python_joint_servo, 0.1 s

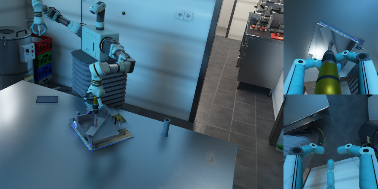R joints 122 69 -89 115 -125 147 -78, 354 -373 348, 0 1 -100, -34 -94 0, 36, tips 0 -26 133, 23 13 133, -22 13 133. L joints 97 74 -87 63 -134 122 -94, 433 639 213, 1 0 -100, 76 -65 1, 24, tips 0 19 131, 2 -23 127, -16 9 126. Torso joints 323. Base. Camera 1156 1802 1025, -60 -66 -46, -77 63 11
right.servo_j([2.121, 1.210, -1.557, 2.012, -2.173, 2.558, -1.365])
right.gripper.move(0.036)
right.move_thumb(0.000, -0.026, 0.133)
right.move_index(0.023, 0.013, 0.133)
right.move_middle(-0.022, 0.013, 0.133)
left.servo_j([1.686, 1.298, -1.516, 1.101, -2.345, 2.132, -1.637])
left.gripper.move(0.024)
left.move_thumb(0.000, 0.019, 0.131)
left.move_index(0.002, -0.023, 0.127)
left.move_middle(-0.016, 0.009, 0.126)
torso.move(0.323)
base.move(0.000, 0.000, 0.000)

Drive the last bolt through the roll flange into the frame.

right.servo_j([2.120, 1.202, -1.556, 2.009, -2.173, 2.558, -1.360])
right.move_index(0.023, 0.014, 0.133)
left.servo_j([1.642, 1.296, -1.515, 1.089, -2.323, 2.086, -1.619])
left.gripper.move(0.010)
left.move_thumb(0.000, 0.022, 0.132)
left.move_index(0.010, -0.011, 0.128)
left.move_middle(-0.017, -0.004, 0.129)
base.move(0.000, 0.000, -0.001)
